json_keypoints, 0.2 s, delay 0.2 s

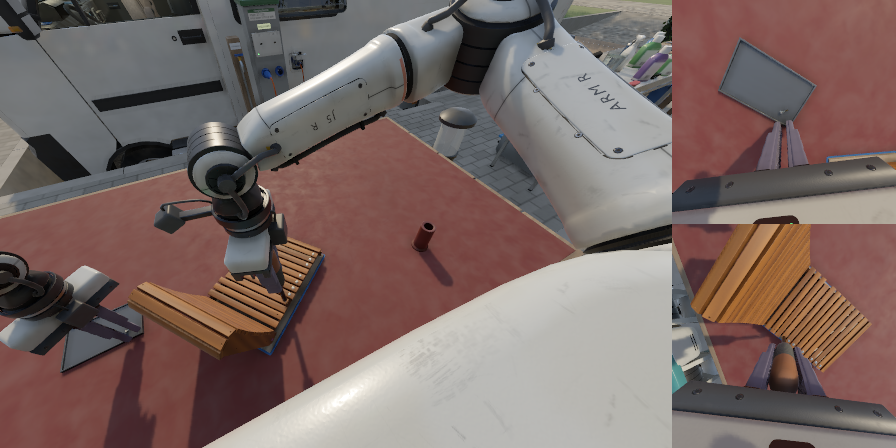R 371 -11 158, 0 0 -100, 95 -30 0, 33. L 453 318 32, -4 -4 -100, 70 -71 0, 10. Base. Head -25 50. Camera 140 -33 555, 58 -27 -77, -42 -91 0
{"right": {"points": [371.4, -11.1, 278.5, 346.0, -2.9, 158.5, 396.5, -19.0, 158.4]}, "left": {"points": [457.8, 322.1, 151.5, 463.7, 306.9, 31.6, 442.8, 328.1, 31.6]}, "base": [0.0, 0.0, 0.000], "head": [-0.438, 0.872]}

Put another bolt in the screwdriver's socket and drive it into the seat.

{"right": {"points": [371.2, -11.0, 279.7, 361.5, -7.8, 159.7, 380.6, -13.8, 159.7]}, "left": {"points": [457.6, 322.1, 151.6, 463.6, 306.8, 31.8, 442.7, 328.1, 31.8]}, "base": [-0.2, 0.0, 0.000]}
